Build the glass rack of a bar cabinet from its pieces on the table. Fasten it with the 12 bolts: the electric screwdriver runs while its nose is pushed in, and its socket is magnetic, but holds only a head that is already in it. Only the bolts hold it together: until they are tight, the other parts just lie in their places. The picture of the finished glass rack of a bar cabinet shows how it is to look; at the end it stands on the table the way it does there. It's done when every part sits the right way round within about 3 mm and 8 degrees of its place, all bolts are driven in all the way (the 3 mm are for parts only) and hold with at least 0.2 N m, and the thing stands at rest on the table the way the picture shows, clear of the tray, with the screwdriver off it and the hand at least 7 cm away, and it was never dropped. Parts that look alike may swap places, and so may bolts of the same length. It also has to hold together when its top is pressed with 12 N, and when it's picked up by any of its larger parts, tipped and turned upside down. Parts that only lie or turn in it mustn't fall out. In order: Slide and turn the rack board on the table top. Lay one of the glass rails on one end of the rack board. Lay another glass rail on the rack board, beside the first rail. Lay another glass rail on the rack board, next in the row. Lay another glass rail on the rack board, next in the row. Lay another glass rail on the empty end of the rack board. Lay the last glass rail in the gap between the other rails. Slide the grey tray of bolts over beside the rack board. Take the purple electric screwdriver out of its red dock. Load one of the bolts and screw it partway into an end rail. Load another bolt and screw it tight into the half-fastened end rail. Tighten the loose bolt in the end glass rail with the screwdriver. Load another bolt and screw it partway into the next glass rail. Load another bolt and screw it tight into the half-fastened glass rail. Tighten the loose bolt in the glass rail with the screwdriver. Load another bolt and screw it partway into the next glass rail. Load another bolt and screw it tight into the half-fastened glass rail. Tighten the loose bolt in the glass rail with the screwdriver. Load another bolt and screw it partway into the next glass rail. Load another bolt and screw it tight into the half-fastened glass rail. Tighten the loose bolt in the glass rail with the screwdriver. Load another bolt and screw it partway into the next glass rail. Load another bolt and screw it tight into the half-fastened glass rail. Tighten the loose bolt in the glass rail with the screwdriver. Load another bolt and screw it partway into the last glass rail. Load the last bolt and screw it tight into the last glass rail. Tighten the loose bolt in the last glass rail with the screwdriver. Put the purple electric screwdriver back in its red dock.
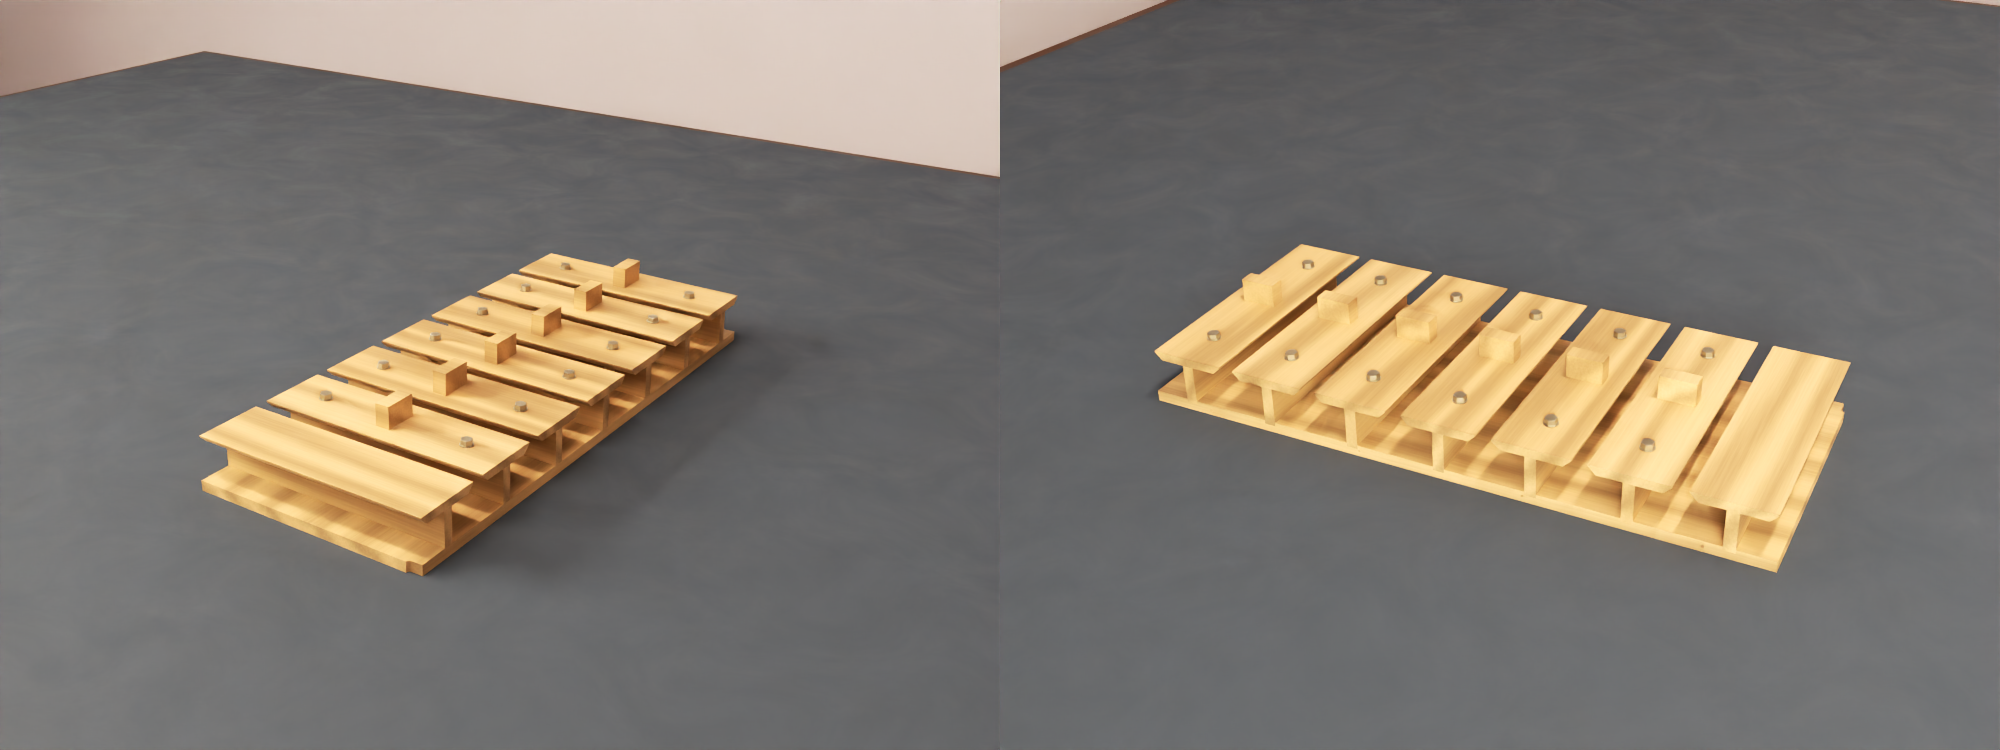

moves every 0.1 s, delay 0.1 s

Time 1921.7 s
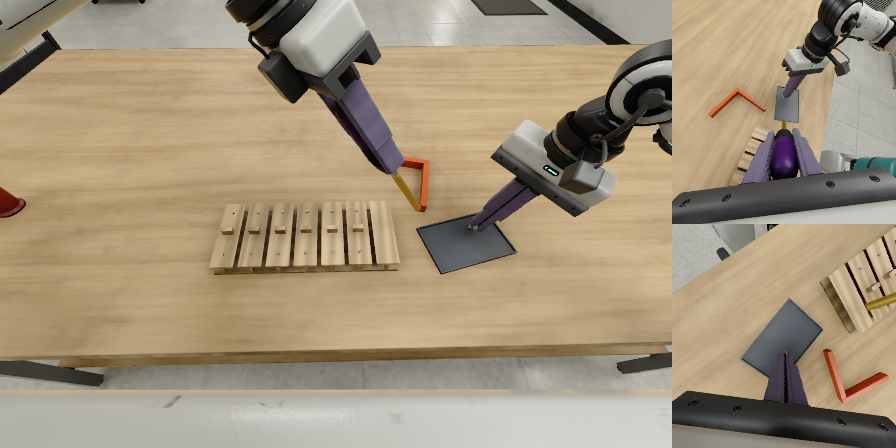C555 R563601318482598507433483572002e626550260 L516558313553585499545471416031e408527297

R502499493487530510500 L540505501
R502499493487530510500 L543506502
R502498494488528510500 L539508501
R502498495490524508500 L531509501
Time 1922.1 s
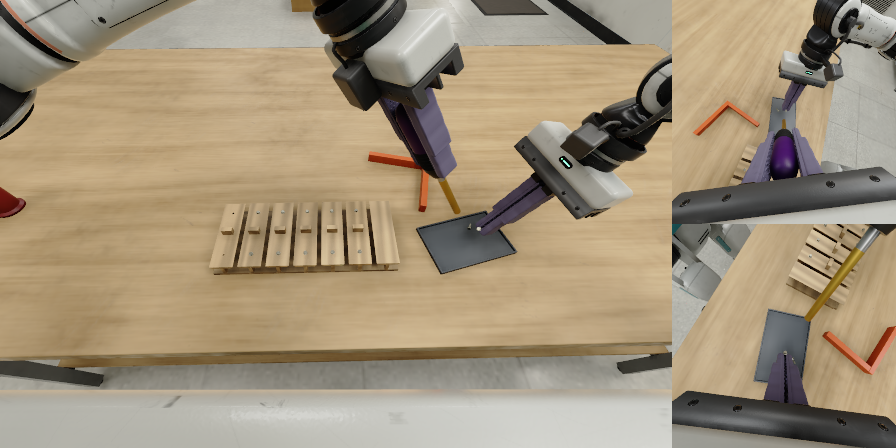C555 R564600314468595499475492597002e628550255 L533561314553585499545471416031e423526301

R501499497493518506500 L520509501
R500499498495512504500 L511506500
R500499499497506502500 L504503500
R500500500 L501501500
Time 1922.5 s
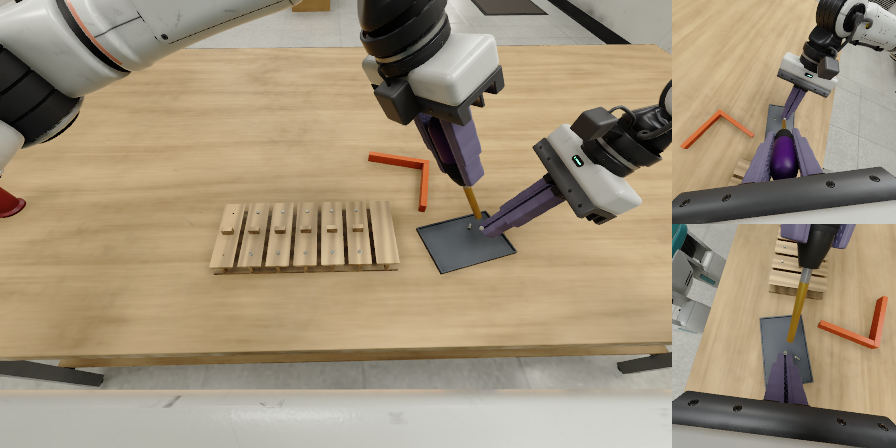C555 R564600312460592498500502600002e630548250 L541565314553585500545471416031e432528302

hold
hold
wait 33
L500500500
L501502500
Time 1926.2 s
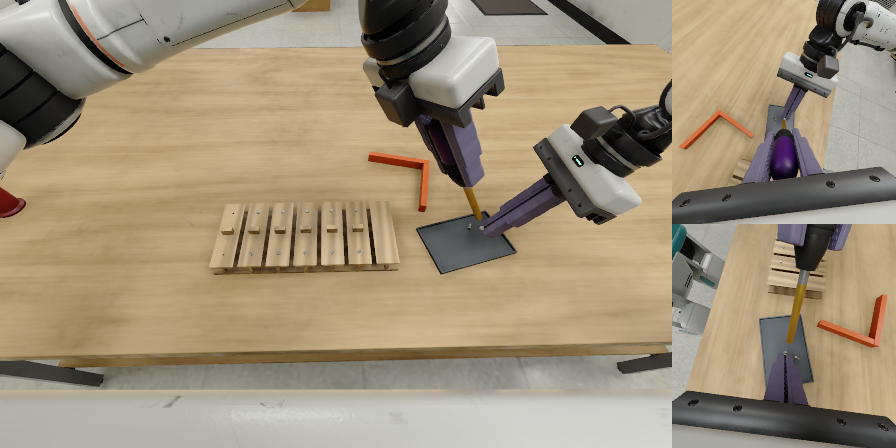C555 R564600312460592498500502600002e630548250 L541565314553584500545471416031e432528302

L503505499
L505508499
L506510498
L506510499
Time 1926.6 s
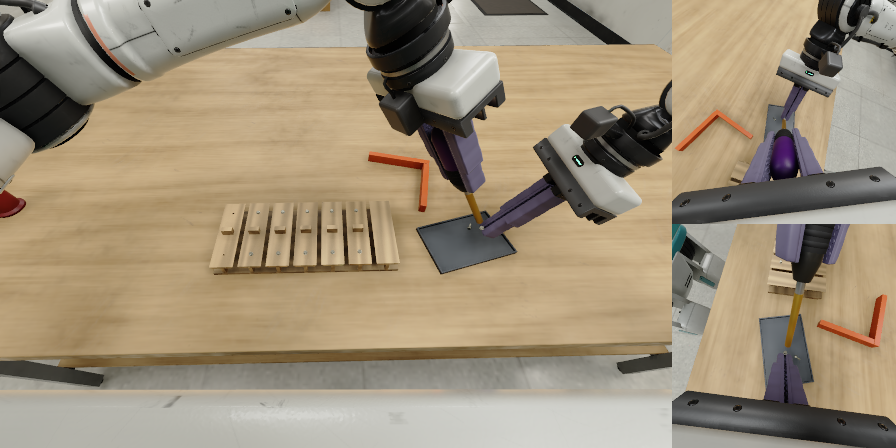C555 R564600312460592498500502600002e630548250 L543568314553585500545471416031e433529303

L505508499
R500499500 L504505500
L502503500502502500500
L501501500507510500500
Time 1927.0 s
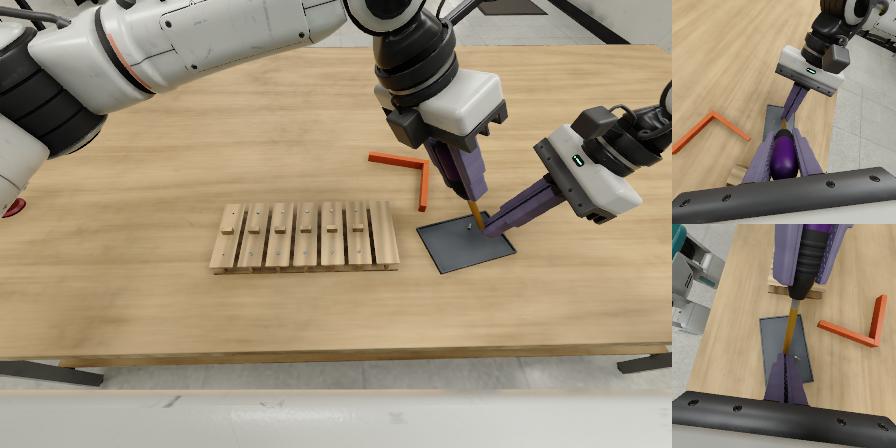C555 R564600312460592498500502600002e630548250 L545571313553585500544472415031e434531303

L500500500511517500500
L500500500513520500500
L500500500514520500500
L500500500514520500500
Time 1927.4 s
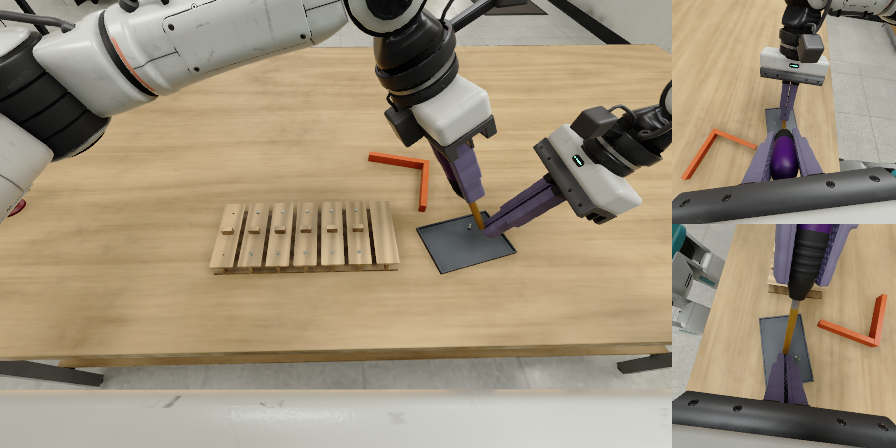C555 R564600312460592498500502600002e630548250 L545571313554584500518489402031e435532303

L500500500514520500500
L501500500514520500500
L500499500514521500500
L500499500514521500500
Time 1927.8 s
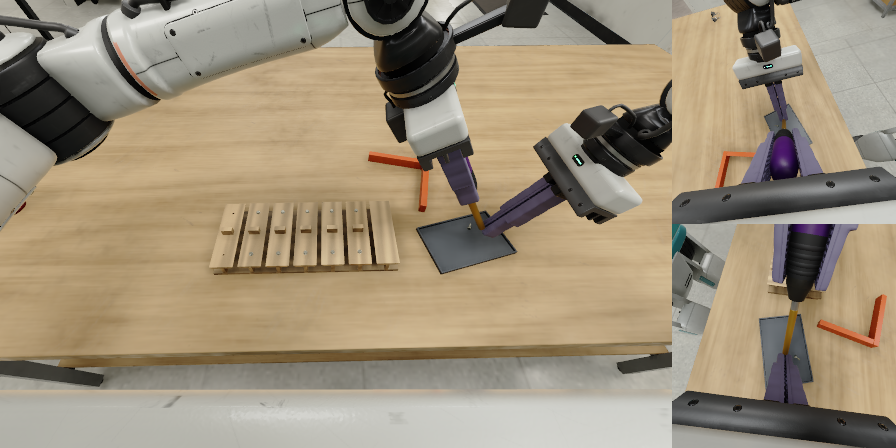C555 R564600312460592498500502600000e630548250 L545571313554584502491507401031e435533303

L500499500513520500500
L501499500514520500500
L500499500513519500500
L500500500507511500500
